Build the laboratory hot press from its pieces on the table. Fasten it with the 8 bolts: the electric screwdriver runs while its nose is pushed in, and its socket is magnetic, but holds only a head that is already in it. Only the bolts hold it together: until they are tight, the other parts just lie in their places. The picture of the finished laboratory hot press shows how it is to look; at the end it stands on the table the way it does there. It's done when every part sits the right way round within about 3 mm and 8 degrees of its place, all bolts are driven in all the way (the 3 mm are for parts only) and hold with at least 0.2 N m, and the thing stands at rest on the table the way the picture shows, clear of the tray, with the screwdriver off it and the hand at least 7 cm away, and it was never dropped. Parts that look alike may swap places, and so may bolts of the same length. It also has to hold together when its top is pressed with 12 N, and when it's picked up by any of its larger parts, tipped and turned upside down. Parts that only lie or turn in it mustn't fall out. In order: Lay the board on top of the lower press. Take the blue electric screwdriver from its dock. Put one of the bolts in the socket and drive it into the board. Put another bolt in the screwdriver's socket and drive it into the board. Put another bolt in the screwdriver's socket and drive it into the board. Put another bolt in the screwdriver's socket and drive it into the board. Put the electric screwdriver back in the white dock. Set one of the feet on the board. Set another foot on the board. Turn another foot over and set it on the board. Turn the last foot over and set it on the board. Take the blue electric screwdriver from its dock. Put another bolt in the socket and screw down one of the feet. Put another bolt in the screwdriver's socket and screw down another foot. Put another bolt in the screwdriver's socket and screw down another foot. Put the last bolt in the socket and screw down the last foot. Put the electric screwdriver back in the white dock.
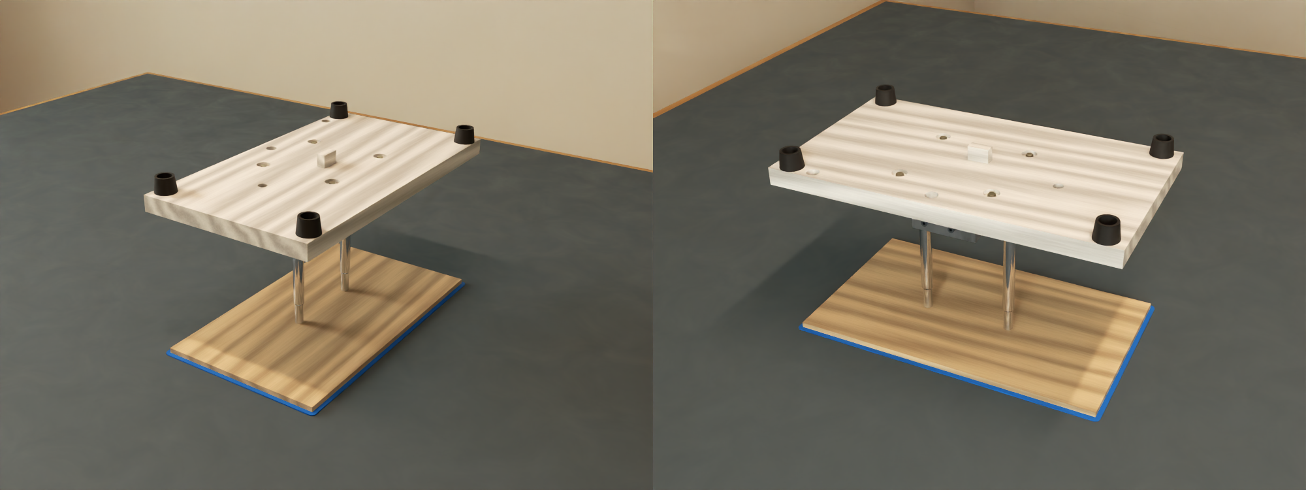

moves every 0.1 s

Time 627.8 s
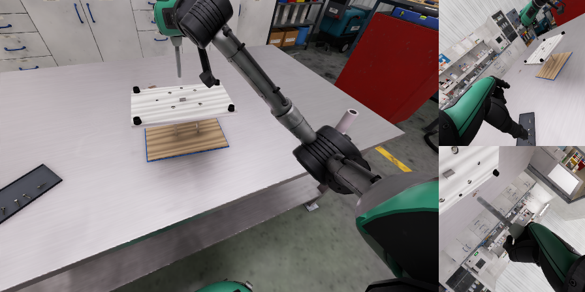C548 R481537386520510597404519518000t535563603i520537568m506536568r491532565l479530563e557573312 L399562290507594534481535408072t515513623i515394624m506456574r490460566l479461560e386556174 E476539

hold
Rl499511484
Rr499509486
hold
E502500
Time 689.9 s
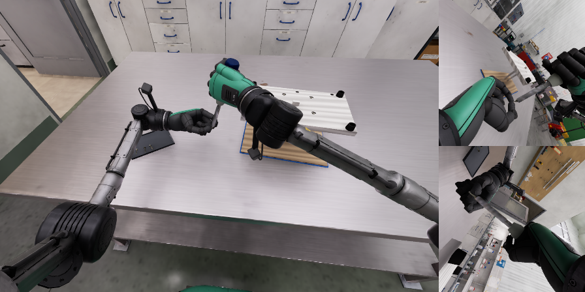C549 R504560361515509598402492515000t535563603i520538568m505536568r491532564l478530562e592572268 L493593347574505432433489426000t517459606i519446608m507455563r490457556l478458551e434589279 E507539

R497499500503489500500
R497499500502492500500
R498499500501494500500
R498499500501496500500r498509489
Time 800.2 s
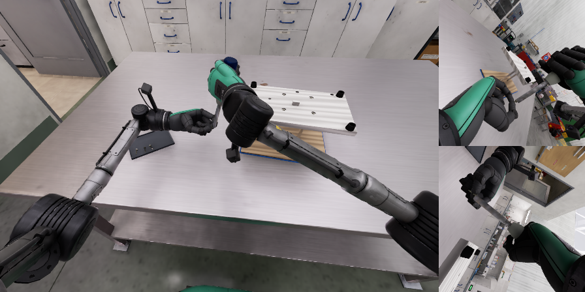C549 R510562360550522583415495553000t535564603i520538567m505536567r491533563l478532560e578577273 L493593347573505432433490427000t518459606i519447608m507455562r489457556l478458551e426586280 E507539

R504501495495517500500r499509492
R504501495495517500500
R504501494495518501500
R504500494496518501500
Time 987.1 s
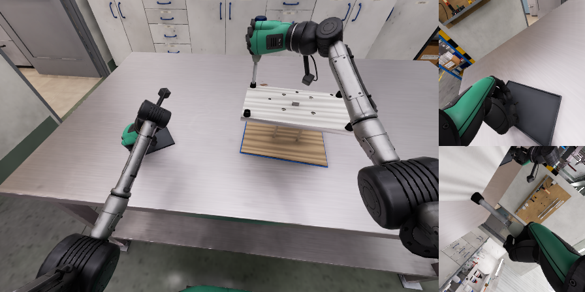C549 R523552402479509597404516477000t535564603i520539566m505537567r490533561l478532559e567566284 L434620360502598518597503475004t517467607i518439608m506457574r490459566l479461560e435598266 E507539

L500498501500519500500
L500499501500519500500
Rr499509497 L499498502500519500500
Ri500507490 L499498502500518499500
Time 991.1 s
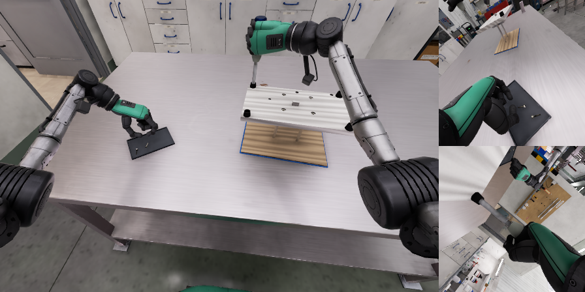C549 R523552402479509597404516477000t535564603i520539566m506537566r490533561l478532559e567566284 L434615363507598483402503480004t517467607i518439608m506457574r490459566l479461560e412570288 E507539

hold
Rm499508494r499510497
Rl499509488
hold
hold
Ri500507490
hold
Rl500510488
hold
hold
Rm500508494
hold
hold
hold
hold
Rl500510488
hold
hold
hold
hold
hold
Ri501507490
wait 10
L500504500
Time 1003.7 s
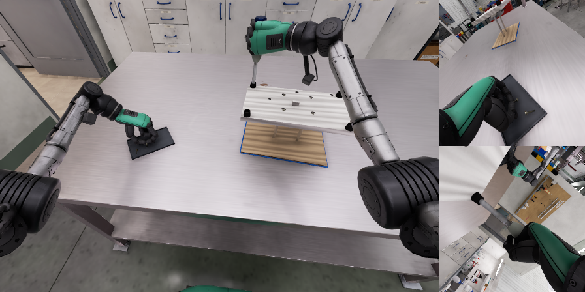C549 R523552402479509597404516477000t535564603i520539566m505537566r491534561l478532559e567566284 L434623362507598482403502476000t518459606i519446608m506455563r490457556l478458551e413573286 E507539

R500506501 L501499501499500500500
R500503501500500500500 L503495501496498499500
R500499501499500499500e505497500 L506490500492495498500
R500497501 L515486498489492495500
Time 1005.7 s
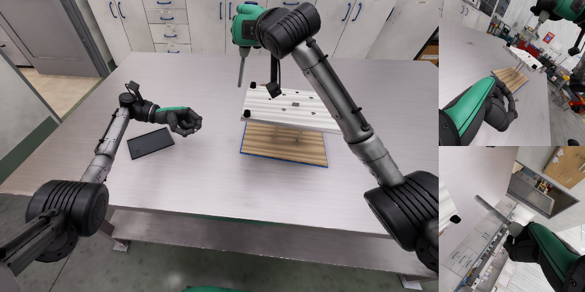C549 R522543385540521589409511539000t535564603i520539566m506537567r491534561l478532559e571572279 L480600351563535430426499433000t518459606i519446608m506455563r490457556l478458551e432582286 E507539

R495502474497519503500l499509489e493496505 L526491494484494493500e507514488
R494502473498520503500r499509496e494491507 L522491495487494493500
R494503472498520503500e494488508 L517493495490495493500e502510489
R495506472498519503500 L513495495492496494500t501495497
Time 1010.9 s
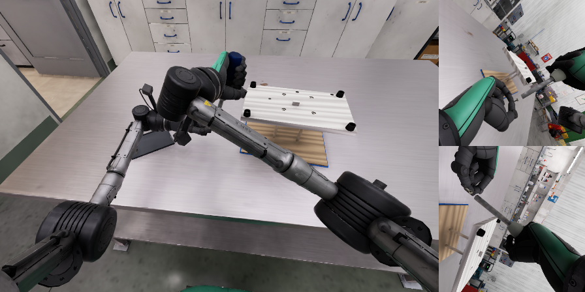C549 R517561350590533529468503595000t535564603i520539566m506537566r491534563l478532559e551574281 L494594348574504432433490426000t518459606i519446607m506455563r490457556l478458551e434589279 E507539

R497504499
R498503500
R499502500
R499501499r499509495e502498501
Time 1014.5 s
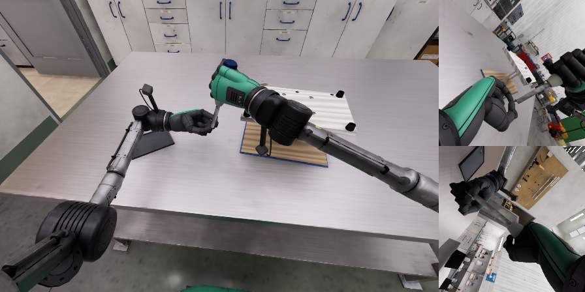C549 R502560361501505600401489501000t535564603i520539566m505537566r491533561l478532559e596569267 L493594348574504432433490426000t518459606i519446607m506455563r490457556l478458551e434589279 E507539

Rr499510497
hold
R500499499499500499500
hold
hold
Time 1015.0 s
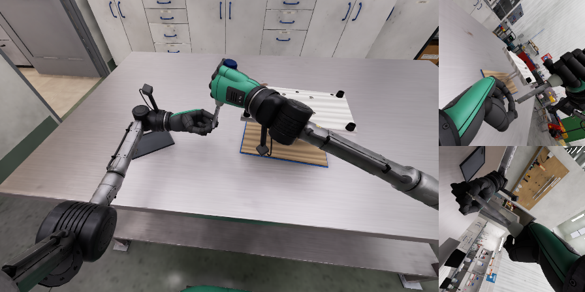C549 R502560361501505600400490501000t535564603i520539566m505537567r491534561l478532559e596569267 L494594348574504432433490426000t518459606i519446607m506455563r490457556l478458551e434589279 E507539

hold
hold
Rl500507489 Lt501495496
Rr498510498 Li501503499
hold
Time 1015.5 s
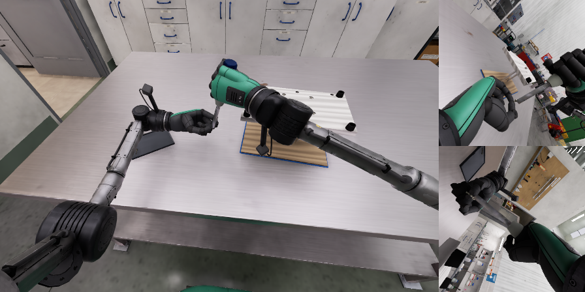C549 R502560361501505600400490501000t535564603i520539566m505537566r491534562l478532559e596569267 L494594348574504432433490426000t518459605i519446607m506455563r490457556l478458551e434589279 E507539

Ri501507490
hold
Rr499509496
Ri500507490
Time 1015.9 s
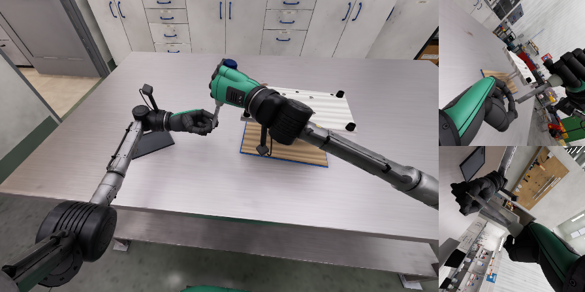C549 R502560361501505600400490501000t535564603i520539566m505537566r490534563l478532559e596569267 L494594348574504432433490426000t518459605i520446607m506455563r490457556l478458551e434589279 E507539

Rr499509495
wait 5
Rm500508495r499509495
hold
hold
hold
Rr499508494
hold
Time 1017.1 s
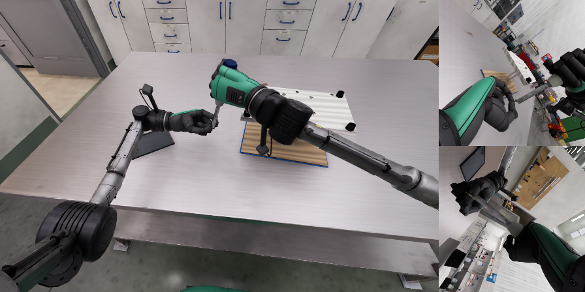C549 R502560361501505600400490501000t535564603i520539566m506537567r491534562l478532559e596569267 L494594348574504432433490426000t518459605i520446607m506455563r490457556l478458551e434589279 E507539

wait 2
R500499500r498509496
R500498500l501507489
R500496499m500508494
R500496499
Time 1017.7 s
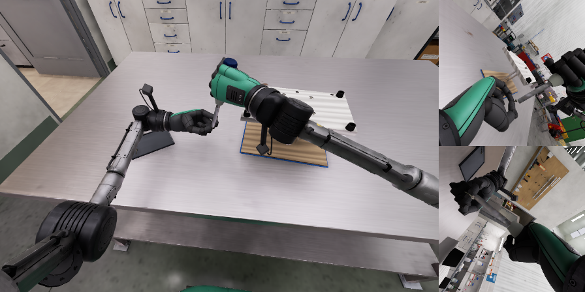C549 R502559361501505600400490501000t535564603i520539566m506537566r490533561l478532559e596568267 L494594348574504432433490426000t518459605i520446607m506455563r490457556l478458551e434589279 E507539

R501497499r499509497
Rl501507490
hold
hold
Rr499510497
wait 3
Rr498509496
Rl500507490
hold
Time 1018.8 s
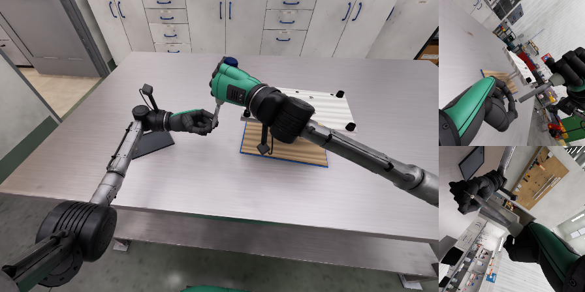C549 R503559361501505600400490501000t535564603i520539566m505537567r490534562l478532559e596568267 L494594348574504432433490426000t518459605i520446607m506455563r490457556l478458551e434589279 E507539

Rm499508495r499509495
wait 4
Ri500507490
hold
hold
Rl501508491
Rr499508494 Lt501495497
Rm500508494
hold
Rl499509489
Rr499509496
hold
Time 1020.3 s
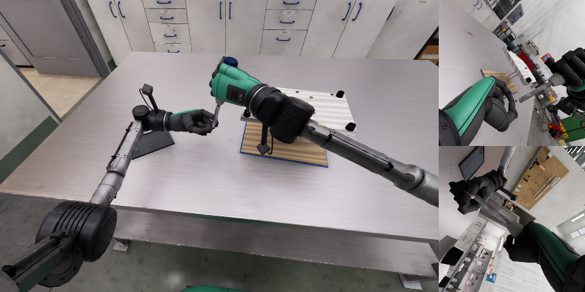C549 R503559361501505600400490501000t535564603i520539566m505537566r491533561l478533559e596568267 L494594348574504432433490426000t518459605i520446607m506455563r490457556l478458551e434589279 E507539

hold
hold
hold
hold
hold
Rr499509497
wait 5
R500498500r498509497
R500497500
R501496499l500509489
R501495499
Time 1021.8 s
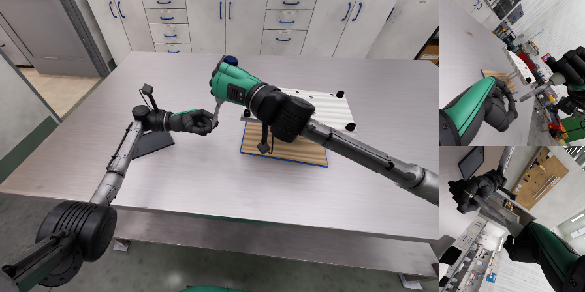C549 R503558361501505600400490501000t535564603i520539566m505537567r490534561l478533559e596567268 L494594348574504432433490426000t518459605i520446607m506455563r490457556l478458551e434589279 E507539

hold
hold
R500499499
hold
hold
Rr499509497
R500499500
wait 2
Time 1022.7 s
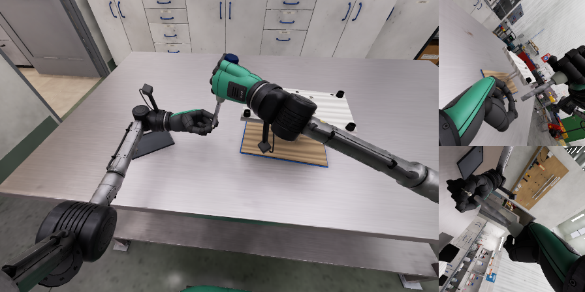C549 R503557361501505600400490501000t535564603i520539566m505537567r490534561l478533559e597567268 L494594348574504432433490426000t518459605i520446607m506455563r490457556l478458551e434589279 E507539

Rl499509488
hold
Rm500508494
hold
Rr499509495l500509489
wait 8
Rr500508494
hold
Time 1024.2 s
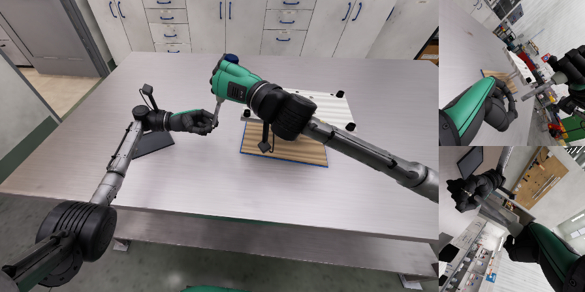C549 R503557361501505600400490501000t535564603i520539566m506537566r491534562l478532558e597567268 L494594348574504432433490426000t518459605i520446607m506455563r490457556l478458551e434589279 E507539

Rm500508495
Rl501509489
Rl500509489
Rr498509496
hold
hold
hold
Rr499509497
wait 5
Lt502495497
hold
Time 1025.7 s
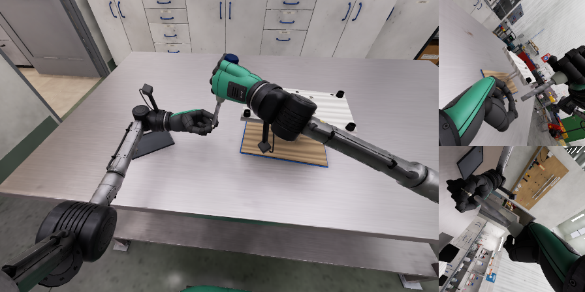C549 R503557361501505600400490501000t535564603i520539566m506537567r491533561l478532559e597567268 L494594348574504432433490426000t519459606i520446608m506455563r490457556l478458551e434589279 E507539

hold
Rr498510497
hold
Li500504498
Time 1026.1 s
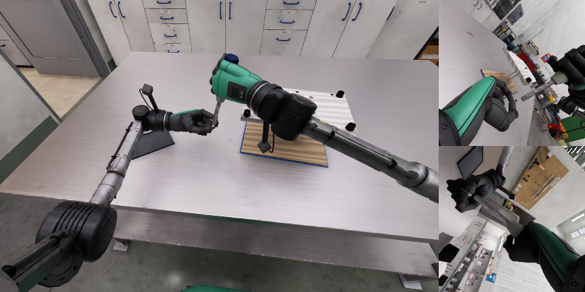C549 R503557361501505600400490501000t535564603i520539566m506537567r490534562l478532559e597567268 L494594348574504432433490426000t519459606i519446608m506455563r490457556l478458551e434589279 E507539

Rm499508494
Rl500507490 Lt500495497
Rr499509495
hold
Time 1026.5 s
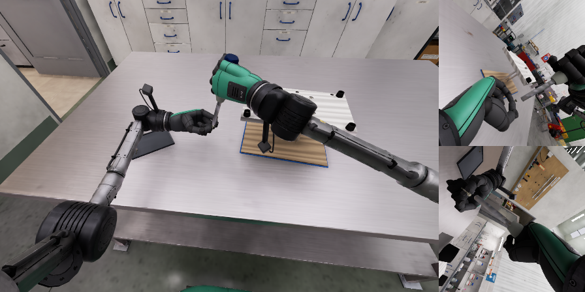C549 R503557361501505600400490501000t535564603i520539566m505537566r490534562l478532559e597567268 L494594348574504432433490426000t519459606i519446607m506455563r490457556l478458551e434589279 E507539

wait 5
Rm500508494
Rr499508494
hold
R500501500
R500503501
R500504502m500508495l501508490
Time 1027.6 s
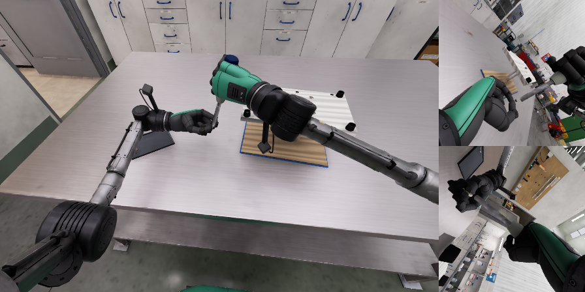C549 R503558361501505600400490501000t535564603i520539566m505537566r491533561l478532559e597567268 L494594348574504432433490426000t519459606i519446607m506455563r490457556l478458551e434589279 E507539

R501504502
R500503501r499509496
R500502500
R499501499
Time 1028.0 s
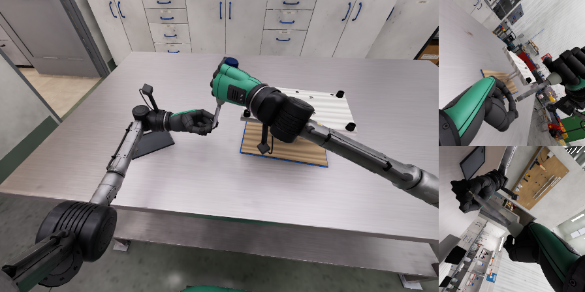C549 R503560362501505600400490501000t535564603i520539566m505537567r491533561l478532559e596568267 L494594348574504432433490426000t519459606i519446607m506455563r490457556l478458551e434589279 E507539

R499501499
R500501500499501500500
R501500500499503500500r499509497
R502500499498505501500l500508490
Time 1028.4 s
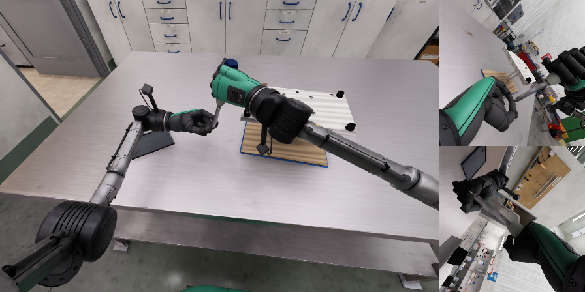C549 R503560362503506600401490503000t535564603i520539566m505537567r491533561l478532559e595569267 L494594348574504432433490426000t519459606i519446607m506455563r490457556l478458551e434589279 E507539

R502500498498507501500
R503500498498509500500
R504500498497511500500
R505501498496514501500m500508494 Lt500495496
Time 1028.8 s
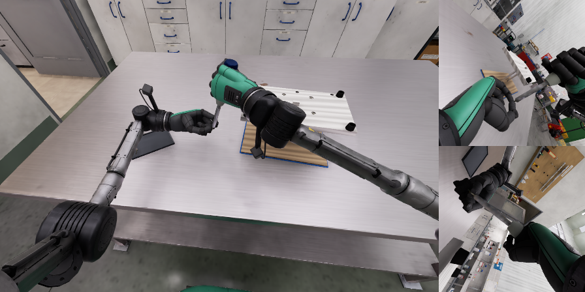C549 R505561362515509598402490516000t535564603i520539566m505537567r491533561l478532559e592572268 L494594348574504432433490426000t519459606i519446607m506455563r490457556l478458551e434589279 E507539

R505501498495515501500
R506502497495516501500
R506501496496517501500
R506501496496518501500
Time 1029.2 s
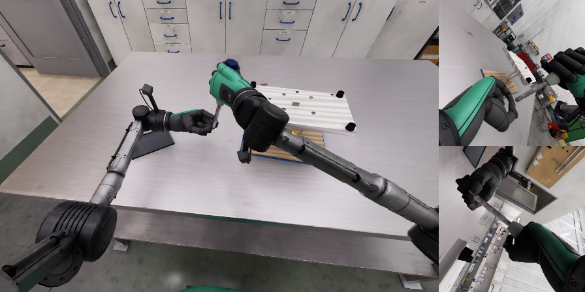C549 R508562361537515592408490538000t535564603i520539566m506537567r491533561l478532559e585576270 L494594348574504432433490426000t519459605i519446607m506455563r490457556l478458551e434589279 E507539

R506501496495518501500r499510497l500507490
R505502495495518500500
R504501495496518500500e476501509
R504501495496518501500 Lt500495497
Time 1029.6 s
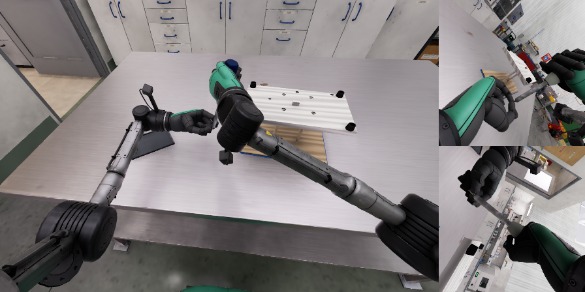C549 R511563358559522578421493561000t535564603i520539566m506537566r491534562l478532559e575578273 L494594348574504432433490426000t518459605i519446607m506455563r490457556l478458551e434589279 E507539

R504500495496517501500
R504502494495517500500r498509495
R504501494495518500500
R503501494496518501500
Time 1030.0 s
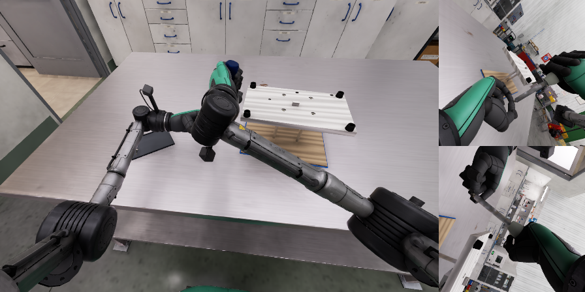C549 R514564355576527559439497579000t535564603i520539566m506537566r490534563l478532559e564578276 L494594348574504432433490426000t518459605i519446607m506455563r490457556l478458551e434589279 E507539

R502500493496517501500
R502500493496515500500
R501500494497513500500r499508494
R501500496498511501500
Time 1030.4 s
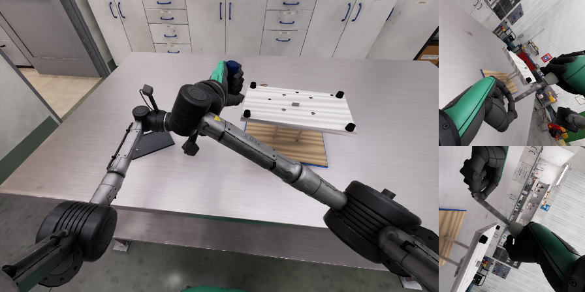C549 R516565352587531539458501591000t535564603i520539566m506537566r490534562l478532559e555577278 L494594348574504432433490426000t517459605i519446607m506455563r490457556l478458551e434589279 E507539

R500499496498508501500m499508494
R500499497498506500500e494494505
R500499498499504500500
hold
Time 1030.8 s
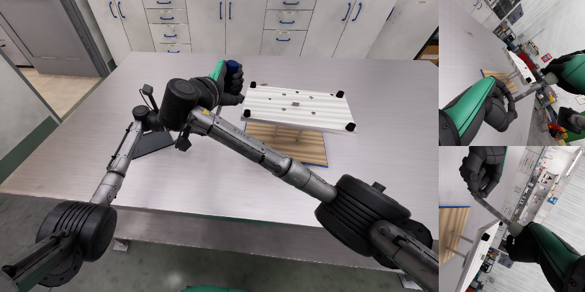C549 R516565351590531530467503594000t535564603i520539566m505537566r490534562l478532559e552575280 L494594348574504432433490426000t517459605i519446607m506455563r490457556l478458551e434589279 E507539

R500499499500501501500
Rl500507489
hold
hold
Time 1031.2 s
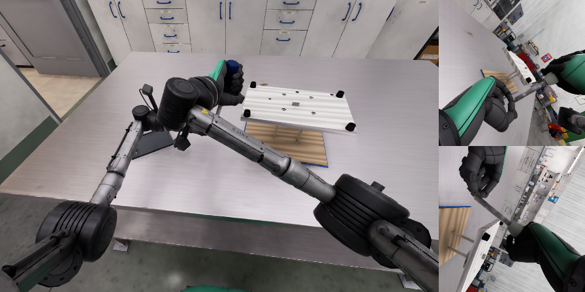C549 R516565350590532529468503595000t535564603i520539566m505537566r490534562l478532558e551575280 L494594348574504432433490426000t517459605i519446607m506455563r490457556l478458551e434589279 E507539

hold
hold
hold
Rm500508495l501508490
hold
hold
hold
Rl500509489
hold
Ri501508491
Rl499509490
Rr500508494
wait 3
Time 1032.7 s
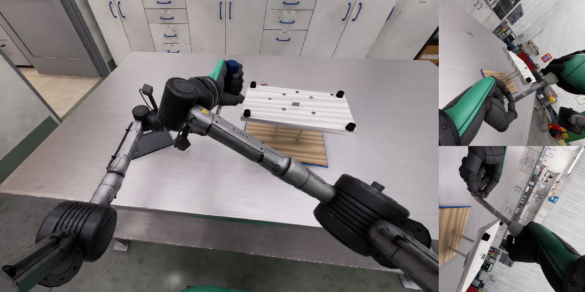C549 R516565350590532529468503595000t535564603i520539566m505537567r491533561l478532559e551575280 L494594348574504432433490426000t517459605i519446607m506455563r490457556l478458551e434589279 E507539

Ri500507490m500508495
Rr498509495l500509489 Lt502495497
hold
hold
Rr499509496
